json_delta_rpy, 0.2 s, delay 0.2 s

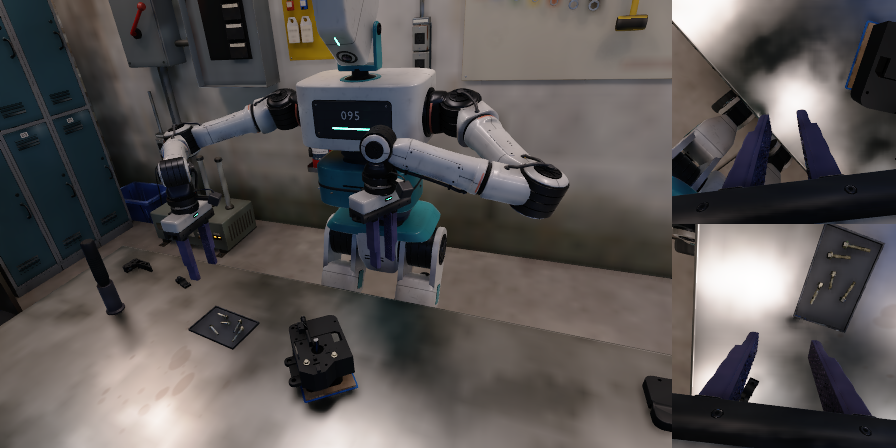R 426 -314 117, 0 1 -100, 100 6 0, 60. L 341 138 178, 1 0 -100, 87 -49 1, 31. Base. Camera 1071 412 703, -78 -40 -48, -41 91 -9

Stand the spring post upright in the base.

{"right": {"position": {"x": -12.0, "y": -41.8, "z": -12.6}, "rotation": {"roll": -0.3, "pitch": -0.3, "yaw": -5.5}}}
